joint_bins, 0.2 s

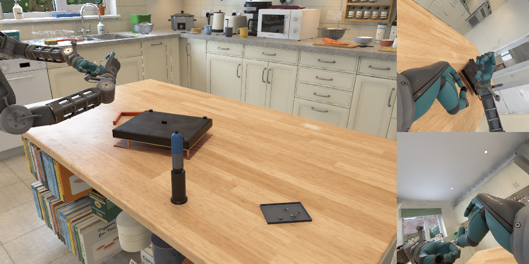R joints 9 10 -14 93 128 -48 -50, 523 -21 258, 0 100 0, 71 0 71, 18, tips 17 24 106, 17 70 108, 7 43 74, -10 40 66. L joints 37 50 -59 106 115 -33 37, 463 21 207, -40 -91 -14, -88 33 35, 4, tips 17 -34 106, 18 -61 108, 6 -44 64, -10 -42 57. Torso joints 354. Base. Camera 74 -1481 521, 51 77 -38, 84 -55 -1

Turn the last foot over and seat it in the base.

128 128 128 128 128 128 128 47 128 128 128 128 128 128 128 128 128 128 128 128 146 132 109 134 112 147 179 0 128 128 128 128 128 128 128 128 128 128 128 128 128 128 128 128
